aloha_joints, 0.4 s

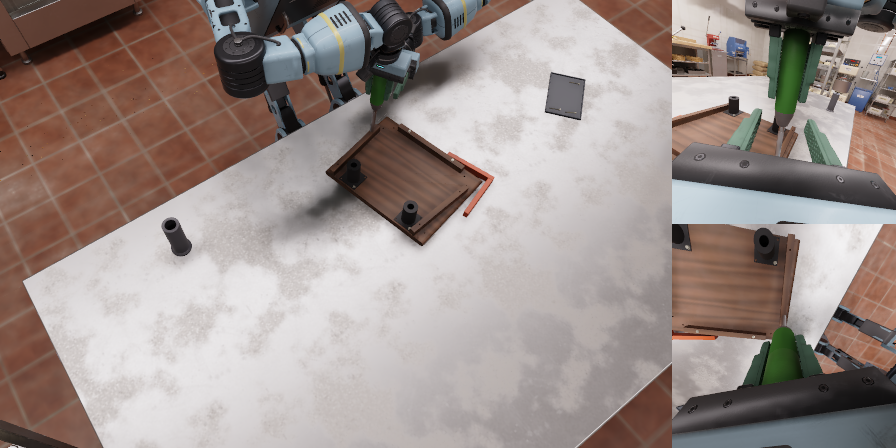R joints 128 26 -92 109 -80 90 -41, 441 -74 947, -4 -2 -100, -84 -54 5, 33. L joints 93 38 -104 130 -45 -40 -79, 419 -41 913, 54 -84 -1, -84 -54 -4, 60. Torso joints 378. Base. Camera 1117 -696 1961, -39 29 -88, 59 81 1
[1.619, 0.670, -1.810, 2.261, -0.782, -0.698, -1.387, 0.55, 2.227, 0.454, -1.604, 1.895, -1.404, 1.578, -0.709, 0.30, 0.378, 0.000, 0.000, 0.000]

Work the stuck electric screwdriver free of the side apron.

[1.619, 0.669, -1.810, 2.262, -0.781, -0.699, -1.389, 0.55, 2.230, 0.467, -1.605, 1.924, -1.437, 1.558, -0.692, 0.00, 0.378, 0.000, 0.000, 0.000]
